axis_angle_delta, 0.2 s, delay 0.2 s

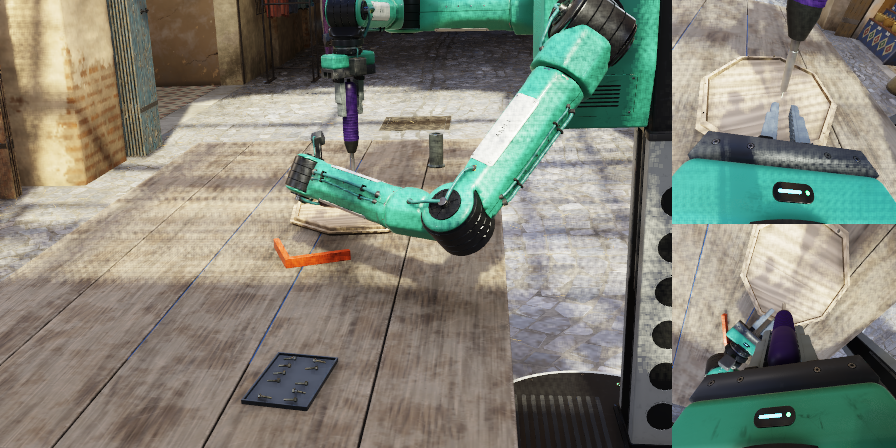R 541 -25 258, 0 0 -100, -71 -70 0, 33. L 548 20 85, -24 -88 -41, -97 25 3, 16. Base. Camera 268 1773 589, 17 -94 -31, -99 -16 -5

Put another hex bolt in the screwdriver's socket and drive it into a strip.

right position: 0.3 -5.4 -0.5; rotation: 0.10 -1.00 0.01 3.5; gripper: 2.3
left position: -0.1 9.6 0.6; rotation: 0.95 0.17 0.27 21.3
base: 0.0 0.0 0.0
